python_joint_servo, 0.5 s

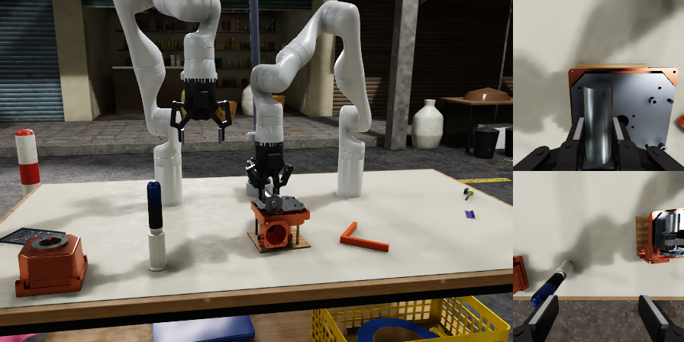R joints -18 26 -49 82 20 81 149, 494 -228 307, 0 0 -100, 0 100 0, 85. L joints 35 40 -18 82 13 60 118, 433 -46 140, 0 0 -100, -11 99 0, 28. Camera 1592 -265 513, -96 15 -25, 16 99 0
right.servo_j([-0.313, 0.459, -0.853, 1.430, 0.346, 1.407, 2.598])
right.gripper.move(0.085)
left.servo_j([0.611, 0.703, -0.306, 1.437, 0.230, 1.041, 2.064])
left.gripper.move(0.028)

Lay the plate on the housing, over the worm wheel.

left.servo_j([0.621, 0.695, -0.284, 1.452, 0.215, 1.021, 2.074])
left.gripper.move(0.018)
